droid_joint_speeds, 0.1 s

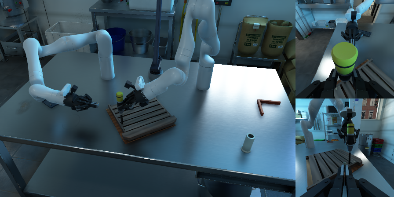R joints -59 91 -66 89 -6 60 115, 520 -244 126, 0 99 -11, 100 0 0, 2. L joints 18 44 0 96 -79 50 -51, 545 -75 171, 6 -81 -58, -100 -7 -1, 31. Camera 1415 218 914, -78 -15 -61, -19 98 0

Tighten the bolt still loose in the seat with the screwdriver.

[0.00, 0.00, 0.00, 0.00, 0.00, 0.00, 0.00, 1.00, -0.01, 0.03, -0.01, 0.02, -0.03, -0.02, 0.06, 1.00]
